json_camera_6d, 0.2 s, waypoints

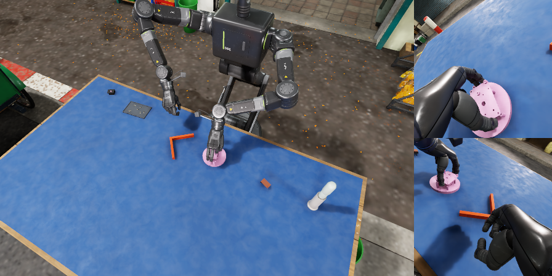R -151 -141 1304, 35 59 73, -13 80 -58, 5, tips 18 32 106, 18 62 108, 6 43 74, -10 40 66, -21 39 59. L 20 68 1211, -5 60 80, 15 -79 60, 75, tips 15 -2 124, 23 -92 125, 6 -92 125, -10 -41 59, -22 -40 53. Base. Camera 1065, -1 -59 -81
{"right": {"position": [-0.151, -0.141, 1.304], "rotation": [0.928, -0.106, -0.357, -0.131, 0.803, -0.581], "gripper": 0.005, "thumb": [0.018, 0.032, 0.106], "index": [0.018, 0.062, 0.108], "middle": [0.006, 0.043, 0.074], "ring": [-0.010, 0.040, 0.066], "little": [-0.021, 0.039, 0.059]}, "left": {"position": [0.020, 0.068, 1.211], "rotation": [-0.987, -0.151, 0.050, 0.150, -0.789, 0.596], "gripper": 0.075, "thumb": [0.015, -0.002, 0.124], "index": [0.023, -0.092, 0.125], "middle": [0.006, -0.092, 0.125], "ring": [-0.010, -0.041, 0.059], "little": [-0.022, -0.040, 0.053]}, "base": [0.000, 0.000, 0.000]}

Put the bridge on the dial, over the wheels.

{"right": {"position": [-0.150, -0.141, 1.304], "rotation": [0.928, -0.106, -0.357, -0.131, 0.804, -0.581], "gripper": 0.006, "thumb": [0.018, 0.032, 0.106], "index": [0.018, 0.062, 0.108], "middle": [0.006, 0.043, 0.074], "ring": [-0.010, 0.041, 0.066], "little": [-0.021, 0.039, 0.059]}, "left": {"position": [0.020, 0.072, 1.214], "rotation": [-0.987, -0.151, 0.050, 0.151, -0.783, 0.603], "gripper": 0.061, "thumb": [0.015, -0.009, 0.124], "index": [0.024, -0.089, 0.125], "middle": [0.006, -0.089, 0.125], "ring": [-0.010, -0.041, 0.060], "little": [-0.021, -0.040, 0.054]}, "base": [0.000, 0.001, 0.000]}
